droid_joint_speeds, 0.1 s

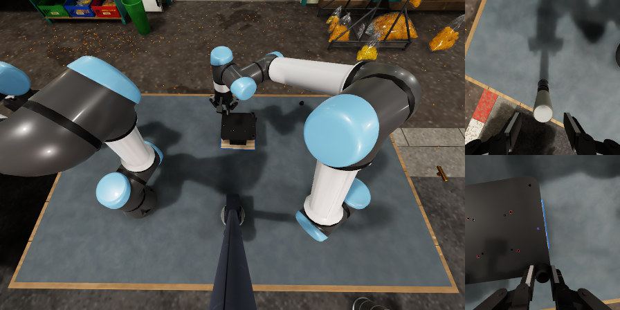R joints 36 21 96 117 90 46, 469 43 144, 0 0 -100, 17 99 0, 23. L joints -67 -15 117 102 90 -129, 334 713 254, 1 0 -100, -88 -47 -1, 63. Camera -99 1 842, 43 0 -90, 1 -100 0

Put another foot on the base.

[0.01, 0.01, 0.05, 0.06, 0.00, 0.01, 0.98, 0.00, 0.00, 0.00, 0.00, 0.00, 0.00, 0.27]
